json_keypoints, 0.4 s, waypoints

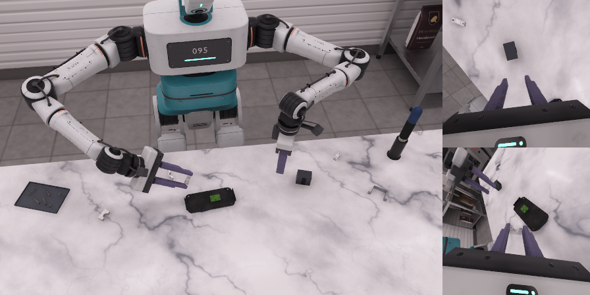R 433 -93 834, -8 79 -61, 55 -48 -68, 34. L 419 229 834, 1 0 -100, 91 -42 1, 48. Base. Camera 1164 -101 1821, -65 11 -76, 16 99 0
{"right": {"points": [442.4, -187.3, 908.0, 418.3, -79.9, 853.1, 448.1, -105.9, 815.9]}, "left": {"points": [418.3, 228.4, 953.9, 450.2, 214.3, 834.1, 388.2, 243.1, 833.8]}, "base": [0.0, 0.0, 0.000]}

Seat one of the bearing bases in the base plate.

{"right": {"points": [477.0, -106.0, 885.0, 459.2, 3.1, 837.1, 478.8, 2.1, 831.9]}, "left": {"points": [393.8, 323.2, 953.9, 421.9, 304.0, 833.9, 366.5, 343.9, 834.0]}, "base": [-0.1, 0.0, 0.000]}
